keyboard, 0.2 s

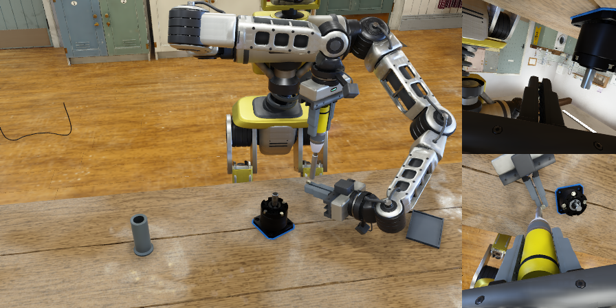R 202 501 839, -1 100 1, -80 0 -60, 34. L 199 672 830, -71 18 68, -69 1 -72, 4. Base. Camera 1535, 0 57 82, 100 0 0

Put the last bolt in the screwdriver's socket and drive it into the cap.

R> x10 L> d7 r1 w4 x4
